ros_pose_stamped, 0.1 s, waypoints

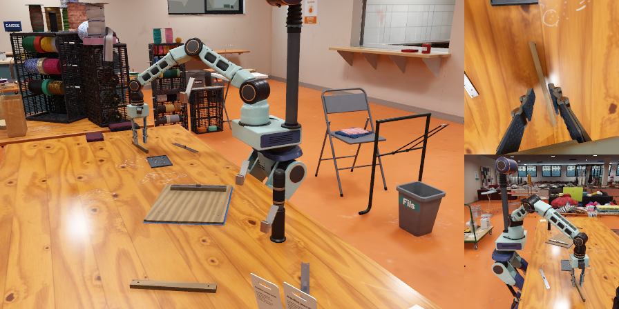R 473 -420 47, 1 0 -100, 99 14 1, 34. Base. Camera 873 1614 620, -39 -87 -31, -91 42 -2
pose: {position: {x: 0.4731, y: -0.4195, z: 0.0469}, orientation: {x: 0.655, y: 0.756, z: 0.003, w: 0.002}}
gripper: {position: 0.0337}
base: {forward: 0.0000, left: 0.0000, turn_left: 0.000}

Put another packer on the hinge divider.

pose: {position: {x: 0.4714, y: -0.4204, z: 0.0368}, orientation: {x: 0.658, y: 0.753, z: 0.004, w: 0.000}}
gripper: {position: 0.0338}
base: {forward: -0.0005, left: -0.0005, turn_left: 0.000}
